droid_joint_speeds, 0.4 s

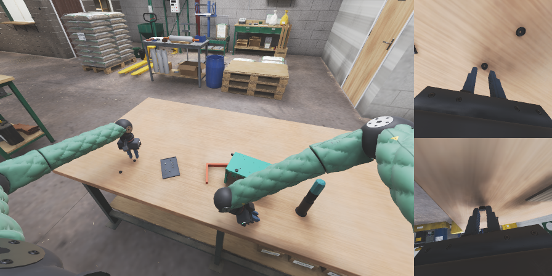R joints 87 10 -131 112 -113 98 1, 558 -55 24, 26 -65 -72, 94 35 2, 16. L joints 27 67 -37 87 69 -81 30, 697 669 33, 0 -1 -100, -32 95 0, 26. Torso joints 749. Base. Camera 145 34 759, 74 24 -63, 31 -95 0

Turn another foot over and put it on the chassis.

[0.02, 0.41, 0.18, 0.34, -0.42, -0.44, 0.41, 0.88, 0.00, 0.00, 0.00, 0.00, 0.00, 0.00, 0.00, 0.76, 0.000, 0.000, 0.000, 0.000]
